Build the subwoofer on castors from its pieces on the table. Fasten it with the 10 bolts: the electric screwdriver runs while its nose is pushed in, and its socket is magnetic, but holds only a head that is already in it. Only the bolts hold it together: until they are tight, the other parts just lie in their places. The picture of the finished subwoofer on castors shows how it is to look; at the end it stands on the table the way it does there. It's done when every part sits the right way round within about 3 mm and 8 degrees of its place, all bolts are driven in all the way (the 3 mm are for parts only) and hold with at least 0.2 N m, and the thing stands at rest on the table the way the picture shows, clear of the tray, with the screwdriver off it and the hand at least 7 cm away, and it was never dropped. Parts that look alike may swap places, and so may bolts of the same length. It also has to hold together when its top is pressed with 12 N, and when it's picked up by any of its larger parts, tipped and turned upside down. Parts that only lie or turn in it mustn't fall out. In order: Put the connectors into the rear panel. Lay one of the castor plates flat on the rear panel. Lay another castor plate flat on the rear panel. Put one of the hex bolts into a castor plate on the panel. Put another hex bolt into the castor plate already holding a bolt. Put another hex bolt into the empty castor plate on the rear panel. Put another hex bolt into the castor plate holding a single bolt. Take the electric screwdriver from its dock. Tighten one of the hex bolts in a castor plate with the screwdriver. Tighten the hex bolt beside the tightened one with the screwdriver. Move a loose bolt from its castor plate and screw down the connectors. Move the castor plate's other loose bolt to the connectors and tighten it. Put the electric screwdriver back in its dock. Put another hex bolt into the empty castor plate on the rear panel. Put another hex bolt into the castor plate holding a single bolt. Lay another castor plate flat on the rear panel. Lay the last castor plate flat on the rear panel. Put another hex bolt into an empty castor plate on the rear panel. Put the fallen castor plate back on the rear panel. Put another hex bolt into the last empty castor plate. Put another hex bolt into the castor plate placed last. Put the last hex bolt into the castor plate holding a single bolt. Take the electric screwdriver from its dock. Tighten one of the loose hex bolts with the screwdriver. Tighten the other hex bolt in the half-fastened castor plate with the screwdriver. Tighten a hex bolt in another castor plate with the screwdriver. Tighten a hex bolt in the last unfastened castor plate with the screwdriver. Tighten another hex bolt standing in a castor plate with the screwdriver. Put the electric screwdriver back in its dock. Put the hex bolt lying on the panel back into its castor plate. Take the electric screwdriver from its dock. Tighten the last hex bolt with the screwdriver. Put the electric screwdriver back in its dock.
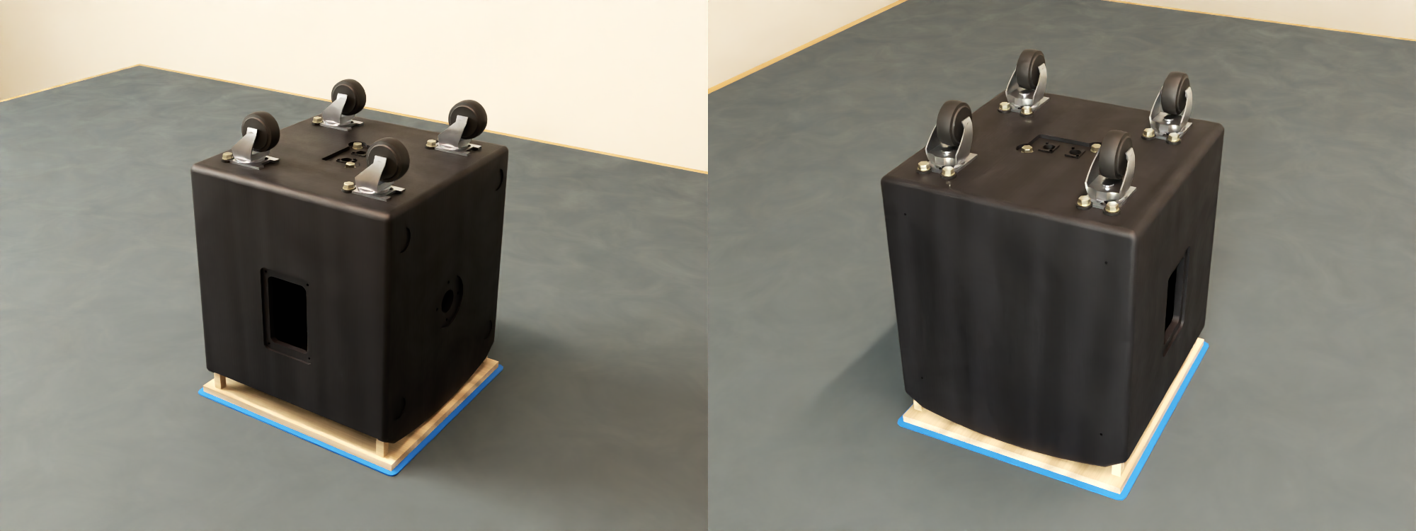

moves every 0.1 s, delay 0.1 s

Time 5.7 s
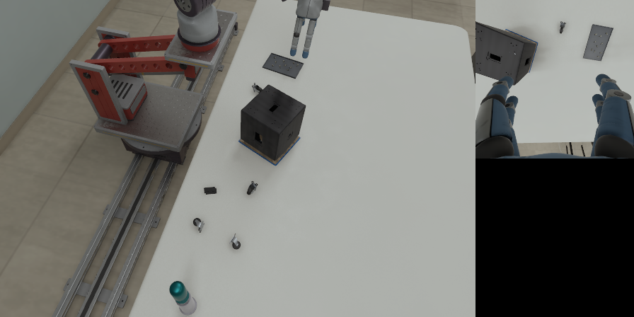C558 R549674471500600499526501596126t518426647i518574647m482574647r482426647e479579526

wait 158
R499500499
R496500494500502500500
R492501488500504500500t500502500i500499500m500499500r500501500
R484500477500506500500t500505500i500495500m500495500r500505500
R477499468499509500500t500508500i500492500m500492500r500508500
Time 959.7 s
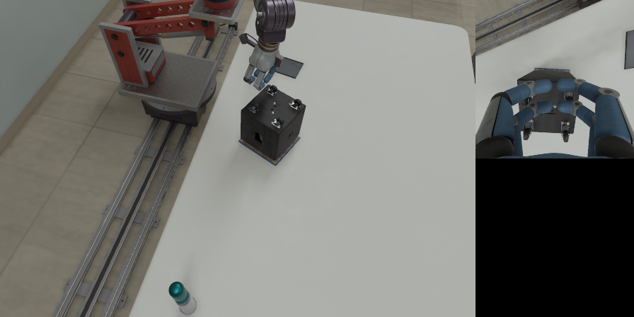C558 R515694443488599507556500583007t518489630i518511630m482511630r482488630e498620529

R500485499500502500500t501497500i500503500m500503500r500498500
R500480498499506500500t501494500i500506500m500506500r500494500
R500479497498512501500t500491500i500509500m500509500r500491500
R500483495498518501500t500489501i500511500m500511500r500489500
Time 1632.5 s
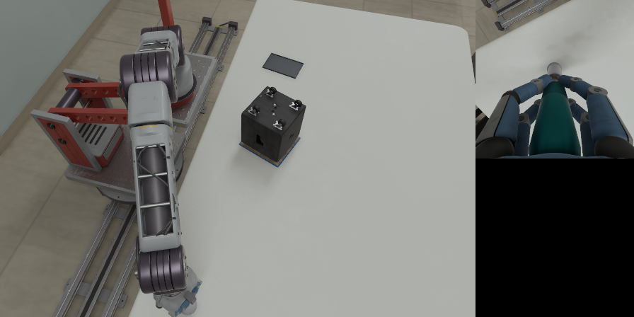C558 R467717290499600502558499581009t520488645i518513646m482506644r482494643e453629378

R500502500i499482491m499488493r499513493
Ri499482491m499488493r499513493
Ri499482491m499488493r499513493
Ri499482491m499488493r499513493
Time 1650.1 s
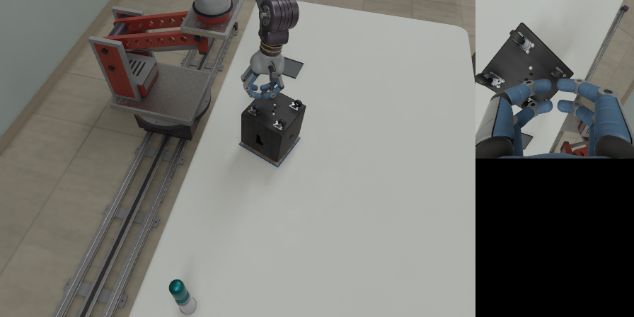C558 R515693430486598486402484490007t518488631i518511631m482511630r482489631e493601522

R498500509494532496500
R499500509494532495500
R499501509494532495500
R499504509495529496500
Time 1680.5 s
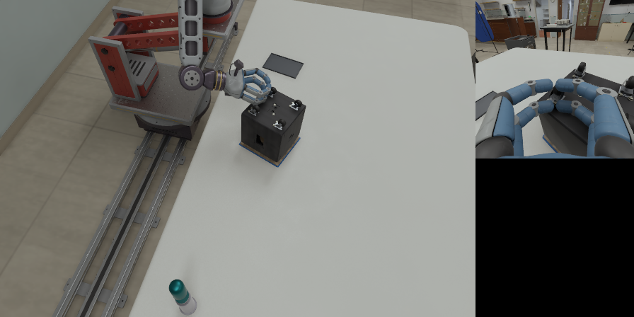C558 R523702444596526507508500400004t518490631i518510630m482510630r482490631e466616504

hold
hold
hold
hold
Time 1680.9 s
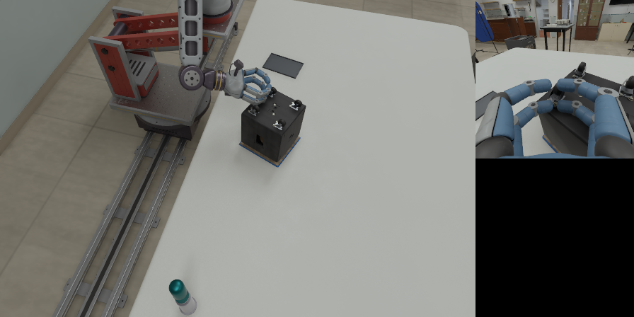C558 R523702444596526507508500400006t518489630i518511631m482510630r482489631e466616503

hold
hold
hold
hold
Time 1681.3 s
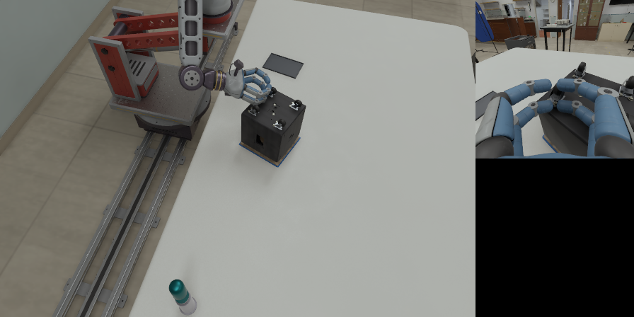C558 R523702444596526507508500400006t518489630i518511631m482510630r482489631e466616503

hold
hold
hold
hold
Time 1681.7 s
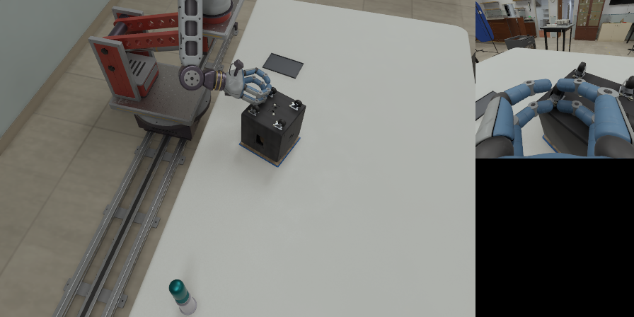C558 R523702444596526507508500400006t518489630i518511631m482511630r482489631e466616503

hold
hold
hold
hold
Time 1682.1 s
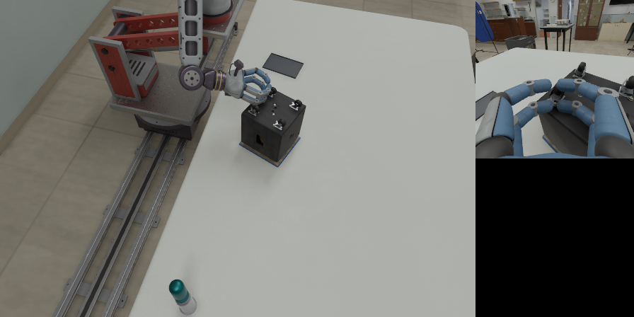C558 R523702444596526507508500400006t518489630i518511631m482511630r482489631e466616503

hold
hold
hold
hold
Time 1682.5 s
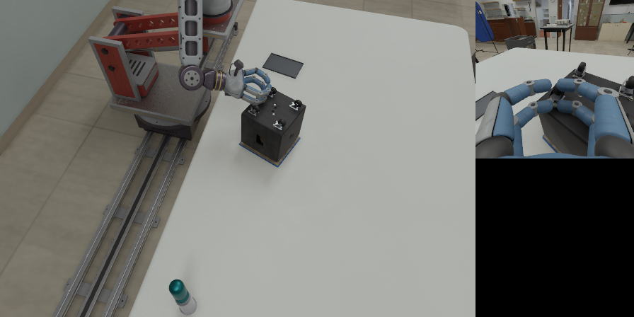C558 R523702444596526507508500400006t518489630i518511631m482511630r482489631e466616503

hold
hold
hold
hold
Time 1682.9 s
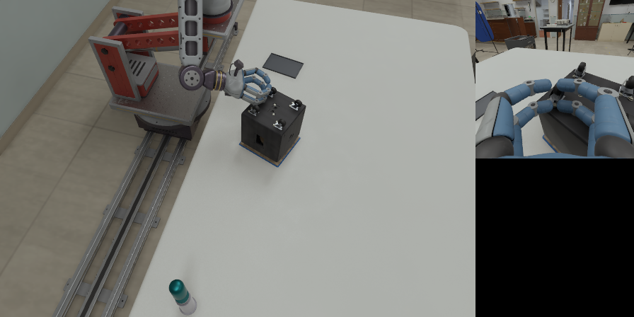C558 R523702444596526507508500400006t518489630i518511631m482511630r482489631e466616503

hold
hold
hold
hold
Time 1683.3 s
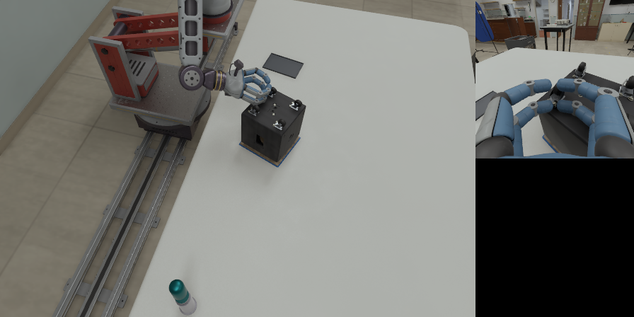C558 R523702444596526507508500400006t518489630i518511631m482511630r482489631e466616503

hold
hold
hold
hold
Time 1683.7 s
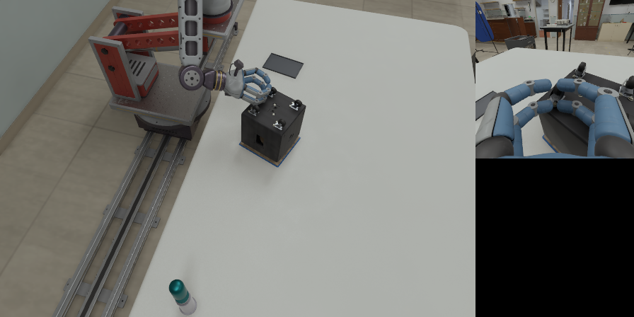C558 R523702444596526507508500400006t518489630i518511631m482511630r482489631e466616503

hold
hold
hold
hold
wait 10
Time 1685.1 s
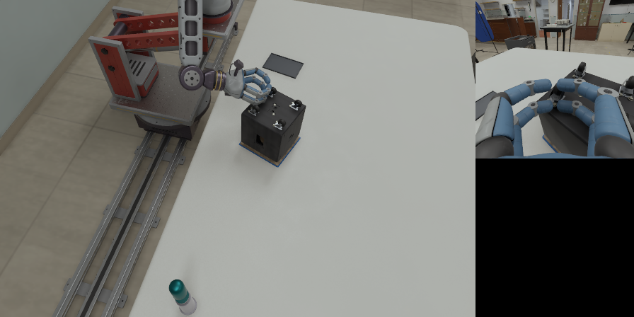C558 R523702444596526507508500400006t518489630i518511631m482511630r482489631e466616503

hold
hold
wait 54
R500498500
R500495500
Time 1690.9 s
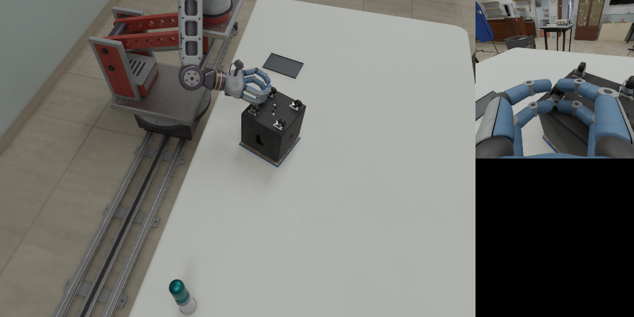C558 R523702444596526507508500400006t518489630i518511631m482511630r482489631e466616503

R500489500
R500483500
R500477500
R500473500
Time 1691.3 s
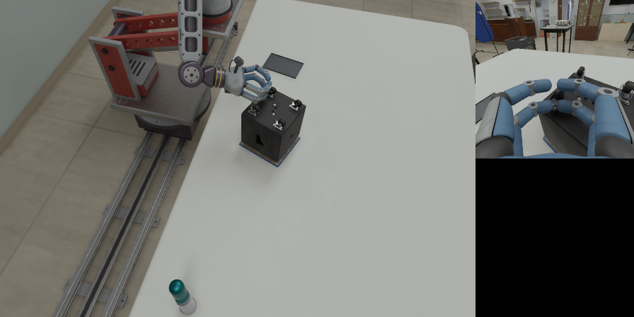C558 R523698444596526507508500400006t518489630i518511631m482511630r482489631e466614505

R500476500
R500482500
R500491500
hold
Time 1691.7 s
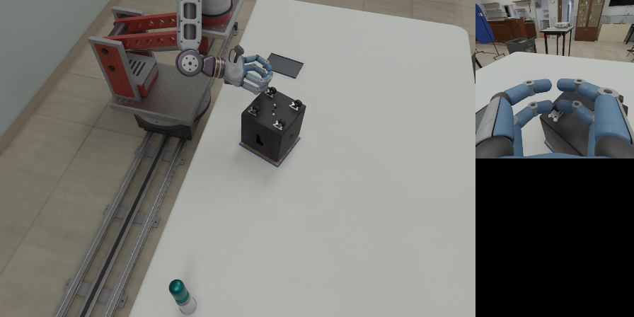C558 R523689444596526507507500400006t518489630i518511631m482511630r482489631e466609510

hold
hold
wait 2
B500495500
B500488500
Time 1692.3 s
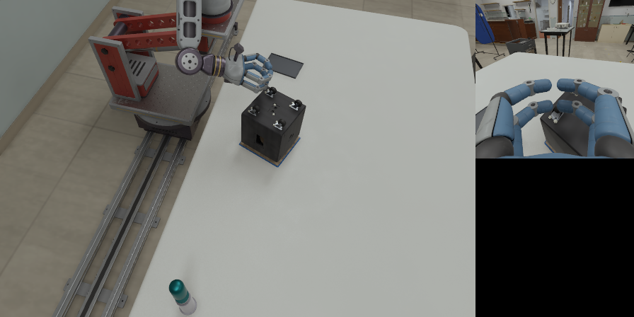C558 R523688444596526507508500400006t518489630i518511631m482511630r482489631e466609510

B500478500
B500469500
B500460500
B500453500
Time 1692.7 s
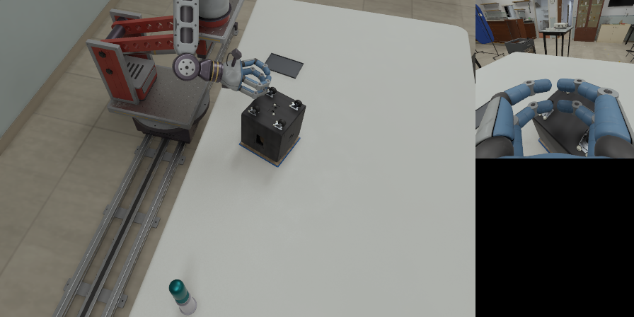C558 R521688437596526507507500400006t518489630i518511631m482511630r482489631e464609502

B500446500
B500440500
B500435500
B500432500
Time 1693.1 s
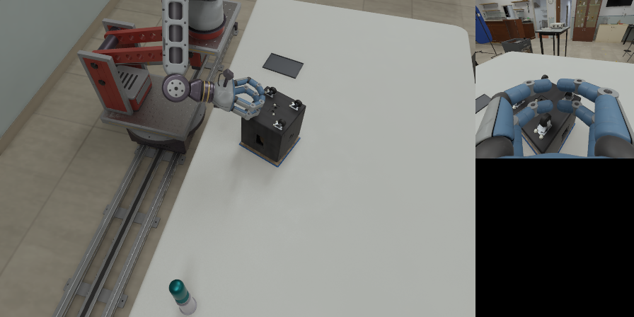C558 R516688416596526507507500400006t518489630i518511631m482511630r482489631e459609481

B500429500
B501428500
B501427500
R500500500 B500428500
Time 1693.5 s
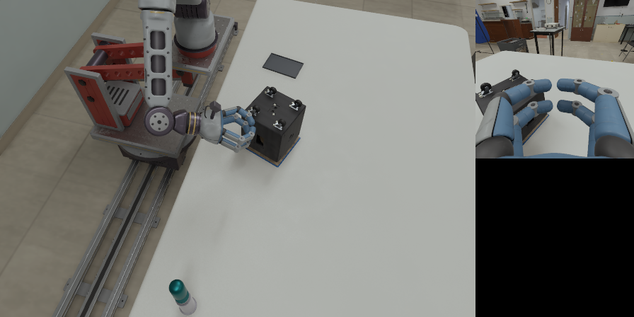C558 R509688387596526507507500400006t518489630i518511631m482511630r482489631e451609453

B500430500
B500434500
B500439500
B500444500
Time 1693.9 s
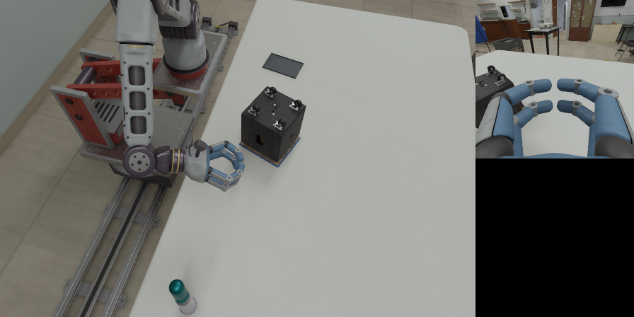C558 R501688359596526507508500400006t518489630i518511631m482511630r482489631e444609424

B500450500
B500457500
B500465500
B500474500
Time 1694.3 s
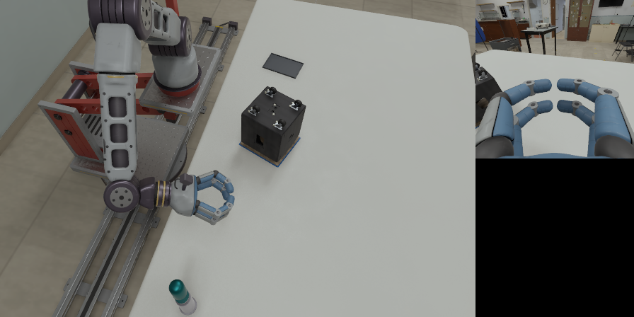C558 R496688338596526507508500400006t518489630i518511631m482511630r482489631e439609404

B500483500
B500492500
hold
hold
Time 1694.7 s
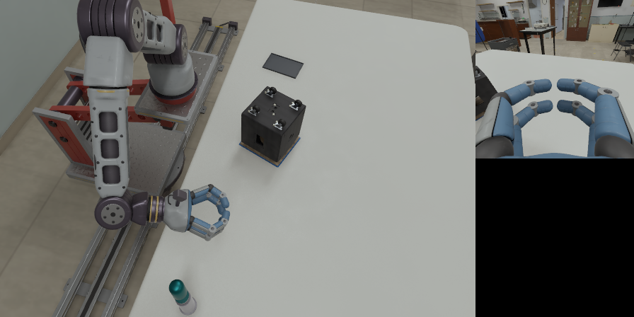C558 R494688330596526507508500400006t518489630i518511631m482511630r482489631e437609396

hold
hold
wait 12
R499499499498499501500
R497498497495497502500
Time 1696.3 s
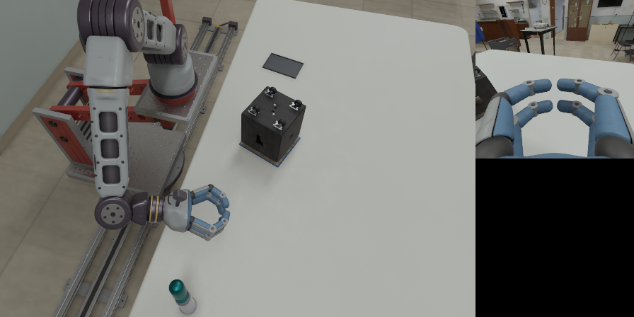C558 R494688330596526507508500400006t518489630i518511631m482511630r482489631e437609396

R495496493491493503500t500497500i500503500m500504500r500497500
R493494489485488505500t500493500i500507500m500507500r500493500
R491491486480484507500t500490500i500510500m500510500r500490500
R491489483476481509500t500489501i500512500m500511500r500488500
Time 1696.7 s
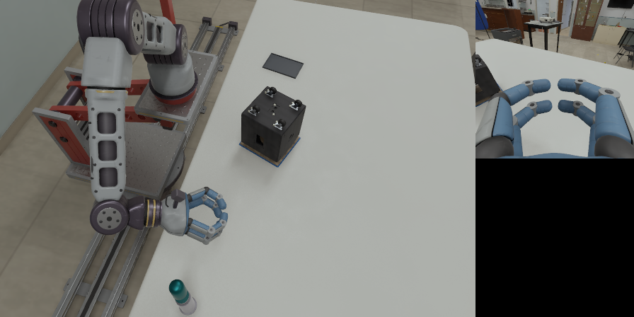C558 R492687328594532513518487402012t518486630i518513631m482513630r482487631e436610395

R491489483475480509500t500489501i500512500m500512500r500488500
R491490484476480508500t500489501i500512500m500512500r500488500
R491492484477480508500t500489504i500512504m500512505r500488504
R490496482477479508500t500489509i500512509m500511509r500488509
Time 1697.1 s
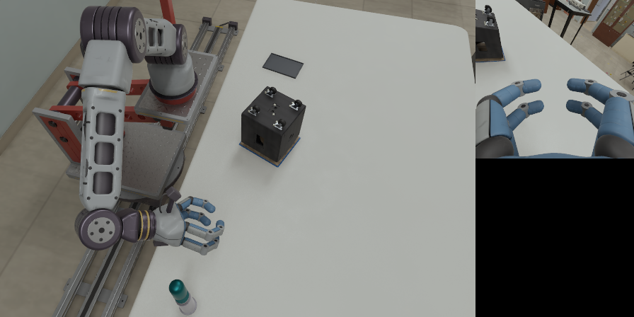C558 R488682321584549524546460421039t518472631i518527631m482527630r482473631e438613392

R489497481477477508500t500490511i500512513m500508511r500488513
R488498481477476509500t500491511i500511512m500508511r500489512
R489499481477476509500t500491507i500510508m500511508r500489508
R489499483478476509500t500490503i500510503m500513504r500490503
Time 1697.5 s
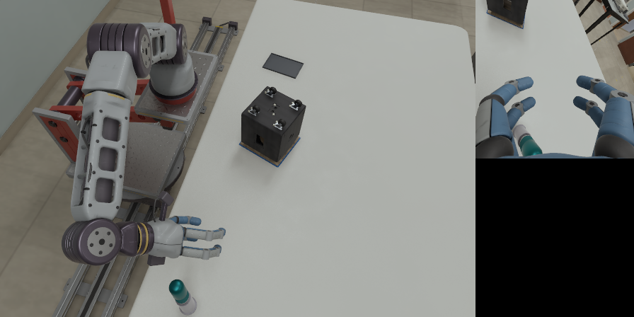C558 R482682313568567530572446457068t519459643i518543643m482539642r482457643e440619387

R488500483479476509500t500489501i500510501m500513502r500490501
R488500482480475509500t500490500i500509500m500511501r500491500
R489502482481475510500t500493500m500507500
R490504483482475510500
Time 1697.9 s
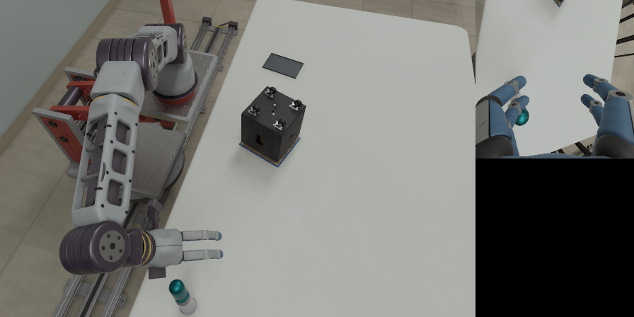C558 R477682306548583527586449502093t519446647i518555647m482555647r482445647e443625383

R490505484483475510500
R491507485484476510500
R492507486485477511500i500501500
R492509485486477512500
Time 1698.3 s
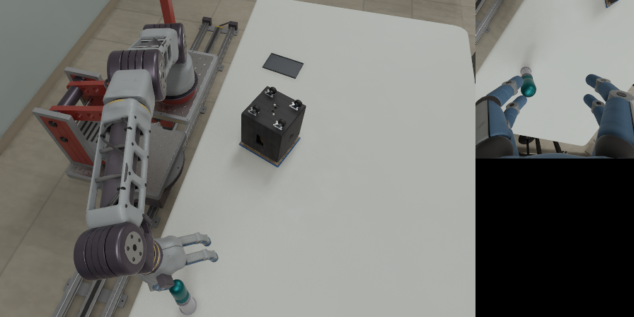C558 R472684299527594519583467544099t519442647i518557647m482558646r482442647e447629381

R493511486487477513500
R492510488488478512500
R494508491490483510500
R496506494493489507500
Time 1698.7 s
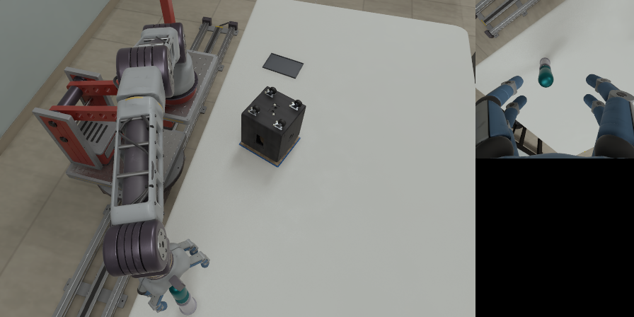C558 R468688292507600506567491574100t519442647i518558647m482558646r482442647e452627382

R497504497497494504500
R498501498499497502500
hold
R501500500
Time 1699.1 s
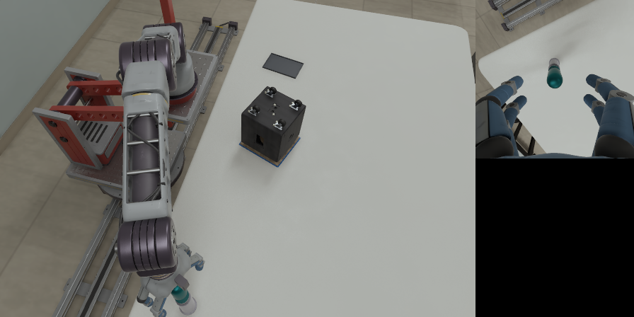C558 R466690290500600500558500581100t519442647i518558647m482558646r482442647e453626383

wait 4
Rt500498500i500502500m500502500r500498500
Rt500493501i500507501m500507501r500493501
Rt500491501i500512500m500512500r500488500
Rt500487500i500513500m500513500r500487500
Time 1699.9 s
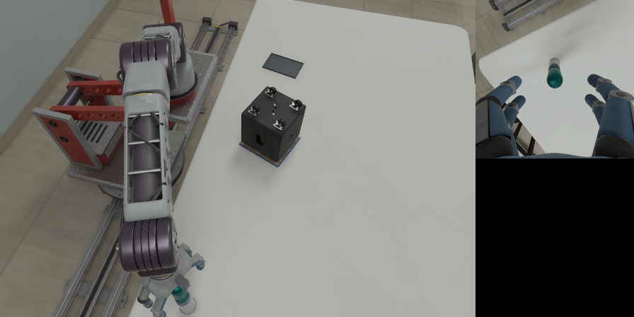C558 R467690290499600500558500581109t519438647i518563647m482562647r482438647e453626383

Ri500509499r500491499
Rt500494499m500505500
hold
Rt500499500r500499500
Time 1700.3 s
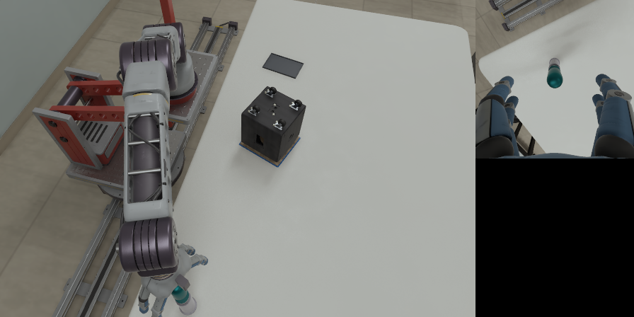C558 R467690290499600500558500581126t519427647i518573647m482574647r482427647e453626383

hold
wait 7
R499502500t500504500i500496500m500496500r500504500
R499506500t500507500i500493500m500493500r500507500
R498514500t500510500i500490500m500490500r500510500
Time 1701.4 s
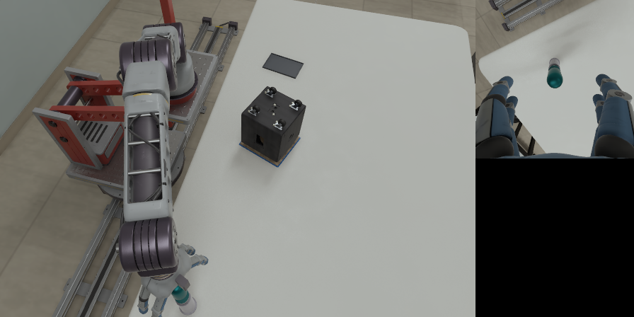C558 R467690290499600500558500581126t519426647i518574647m482574647r482426647e453626383

R498523501t500510500i500490500m500490500r500510500
R498528500t500509500i500489500m500489500r500510500
R499529500t500506500i500489500m500489500r500511500
R500528500t500505500i500489500m500489500r500511500
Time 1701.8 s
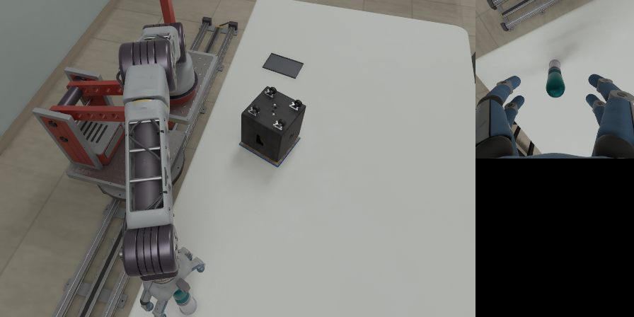C558 R466699290499600500558500581105t519439647i518560647m482561647r482439647e453626383

R501527501t500505500i500489500m500489500r500511500
R501527500t500507500i500489500m500489500r500511500
R500526500t500507500i500489500m500489500r500511500
R500522499t500508500i500489500m500489500r500511500
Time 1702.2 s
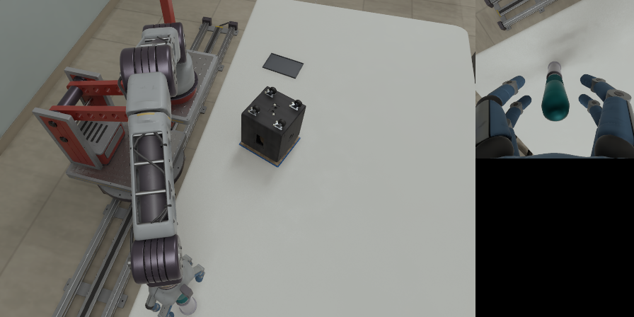C558 R466710291499600500558500581085t519446647i518547647m482548647r482452647e453628382

R500516500t500508500i500495500m500496500r500505500
R500509500t500509500i500495500m500495500r500505500
R500503500t500509500
Rt500499500
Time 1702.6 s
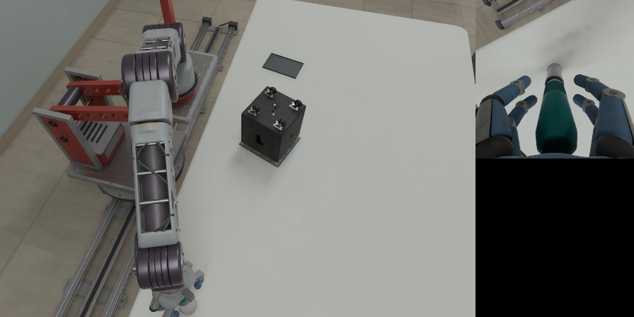C558 R466717290499600500558500581066t519456647i518538647m482539647r482461647e453631380

Rt500500499i500495499m500494499r500506499
Rt500500499m500495499r500505499
hold
R500501500t500502500
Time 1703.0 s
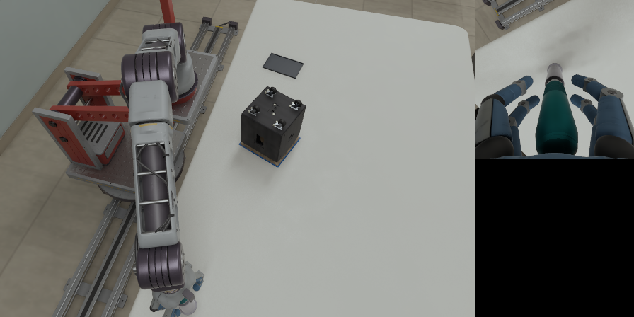C558 R466718290499600500558500581059t519459646i518533646m482534646r482466646e453631380

R499503500t500504501i500504501m500503501r500496501
R499504499i500504501r500496501
R500505499t500503500m500503500
R500504500i500501500r500499500
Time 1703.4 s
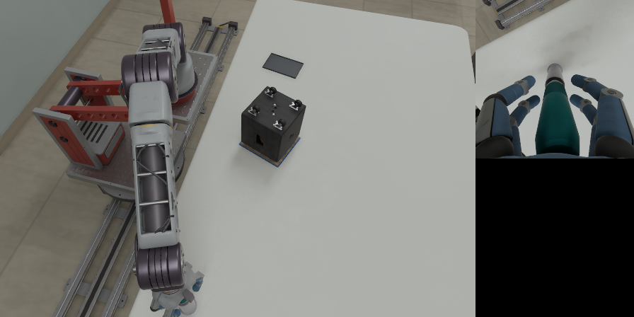C558 R466718290499600500558500581056t519463647i518535647m482534647r482465647e453631380

R500504501
R500504500
R501505500
R500500500
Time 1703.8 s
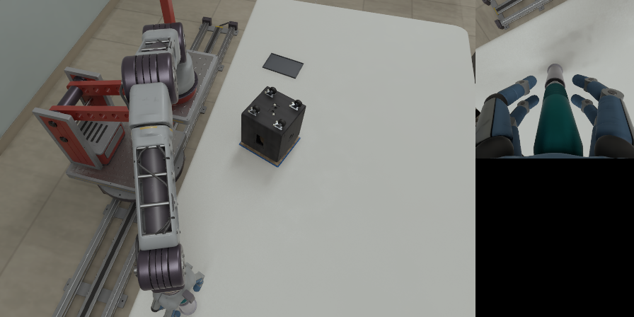C558 R466720290500600500558500581056t519464647i518536647m482536646r482464647e453632380

hold
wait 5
Rt500502500i500497500m500498500r500503500
Rt500506500i500494500m500494500r500506500
Rt500509500i500491500m500491500r500509500
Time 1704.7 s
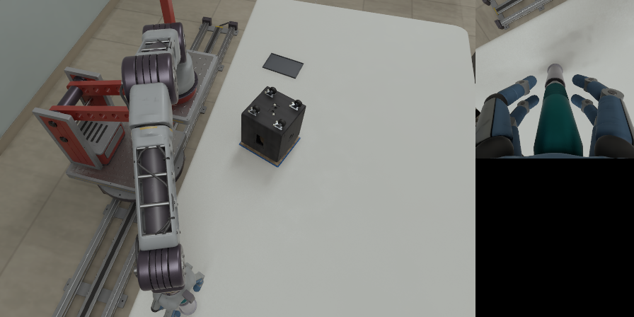C558 R466720290500600500558500581055t519464647i518536647m482535646r482464647e453632380

Rt500511500i500489500m500489500r500511500
Rt500511500i500488500m500488500r500512500
Rt500511500i500488500m500488500r500512500
Rt500511500i500488500m500488500r500512500
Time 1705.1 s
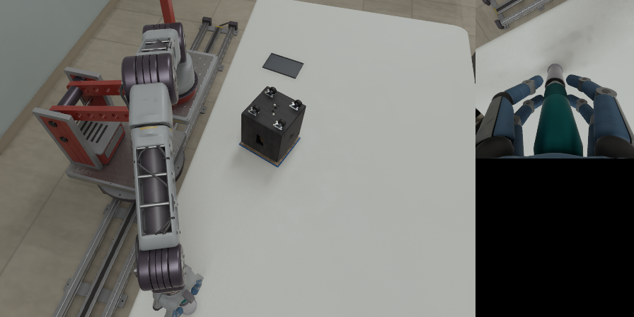C558 R466720290500600500558500581032t519476647i518524647m482525646r482476647e453632380

Rt500504499i500494498m500495499r500506498
Rt500511496i500483493m500484494r500517493
Rt500517492i500475487m500474487r500526487
R500500500t500521489i500470483m500469482r500531482
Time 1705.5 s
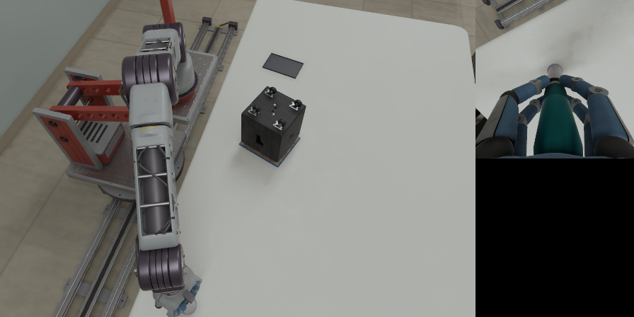C558 R466720290500600500558500582012t519486646i518514646m482516646r482486646e453632380

Rt500517491m500470483r500530483
Rt499514492i500475485m500471484r500529484
Ri500475486m500472485r500528485
Rt499512493i500476486
Rm500473485r500527485
Ri500477487m500473486
hold
hold
Rr500527486
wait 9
Rt499512494
hold
hold
Rm500474486r500526486
Rt499511494i500478488
Rm500475487r500525487
R500498500
R500495500i500479488
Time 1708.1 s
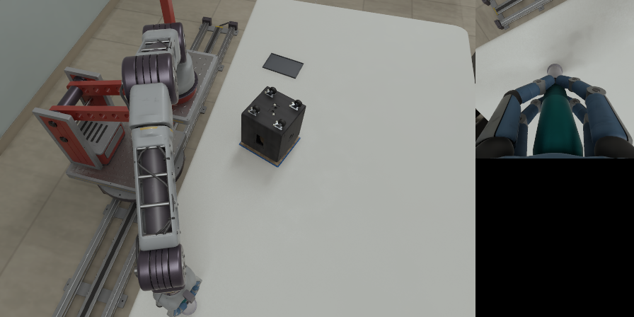C558 R466720290500600500558500581001t519493643i518510644m482514645r482487645e453632380

R500490500t499510494
R500483499
R499477498
R499473498t499511494i500478488m500474487
